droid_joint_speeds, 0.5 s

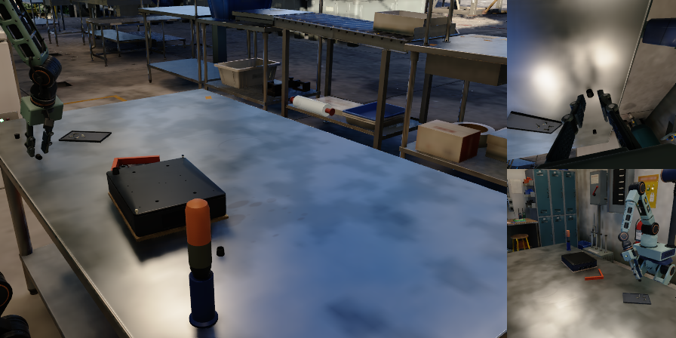R joints 0 29 9 129 48 34 45, 367 183 42, -10 47 -88, -98 -19 1, 30. Torso joints 282. Base. Camera 83 -1298 532, 55 74 -38, 80 -59 -1

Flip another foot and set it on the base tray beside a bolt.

[0.74, 0.74, 0.15, -0.30, 0.22, 0.76, -0.89, 0.78, 0.000, 0.000, 0.000, 0.000]
